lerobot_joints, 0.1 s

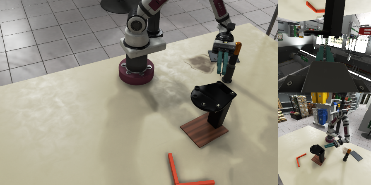R joints -61 36 114 -109 103 -61, 364 170 238, 77 -62 -19, 63 78 1, 6. Camera 937 -445 871, -65 32 -69, 42 91 2
{"j1.pos": -60.8, "j2.pos": 36.4, "j3.pos": 114.2, "j4.pos": -108.5, "j5.pos": 103.0, "j6.pos": -61.0, "grip.pos": 8}

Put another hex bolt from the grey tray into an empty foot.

{"j1.pos": -58.1, "j2.pos": 36.6, "j3.pos": 115.1, "j4.pos": -110.2, "j5.pos": 100.8, "j6.pos": -59.3, "grip.pos": 7}
